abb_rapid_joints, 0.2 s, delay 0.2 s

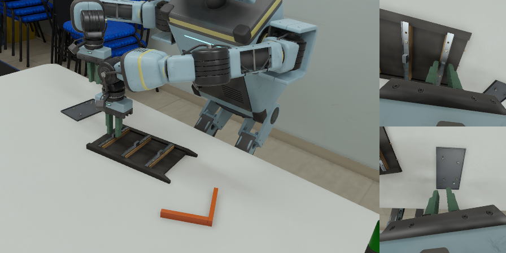R joints 116 69 -79 131 -88 96 -135, 395 -301 882, 0 -1 -100, 28 -96 1, 19. L joints 126 -5 -107 76 98 -74 89, 492 -91 799, 1 0 -100, 17 -99 0, 22. Torso joints 337. Base. Camera 1208 744 1461, -69 -52 -50, -63 77 8
T_ROB_R: MoveAbsJ [116.0,69.2,-79.0,130.7,-88.3,95.7,-134.8], vmax, fine, tool0;
T_ROB_R: g_MoveTo 19.0;
T_ROB_L: MoveAbsJ [126.5,-5.1,-107.3,76.0,98.5,-74.0,89.1], vmax, fine, tool0;
T_ROB_L: g_MoveTo 22.2;
Set_torso [337.1];
Set_base [0.0,0.0,0.0];

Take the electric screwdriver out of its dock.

T_ROB_L: MoveAbsJ [129.4,-4.2,-104.3,77.2,100.3,-77.4,89.1], vmax, fine, tool0;
Set_base [0.0,0.2,0.0];
